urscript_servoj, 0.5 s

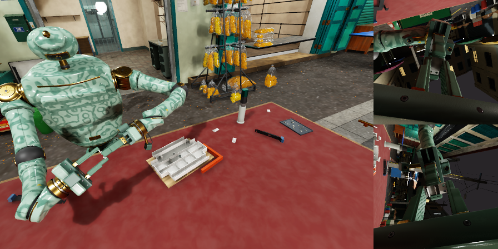R joints 66 -6 -20 48 151 -108 13, 577 78 211, -33 91 26, -39 -39 84, 35. L joints 83 57 -72 108 142 -30 -80, 572 95 213, 32 -93 -20, 85 19 49, 17. Torso joints 199. Base. Camera 1084 188 598, -77 32 -55, 41 91 -5
servoj([1.1543, -0.1054, -0.3454, 0.8425, 2.6435, -1.8863, 0.2329]) # right
rq_move(174) # right
servoj([1.4423, 0.9892, -1.2644, 1.8878, 2.4785, -0.5287, -1.4013]) # left
rq_move(215) # left
set_torso([0.199])
set_base([0.000, 0.000, 0.0000])

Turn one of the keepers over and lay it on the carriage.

servoj([1.1561, -0.1044, -0.3450, 0.8410, 2.6452, -1.8874, 0.2346]) # right
rq_move(140) # right
servoj([1.4425, 0.9887, -1.2651, 1.8875, 2.4782, -0.5300, -1.4013]) # left
rq_move(254) # left
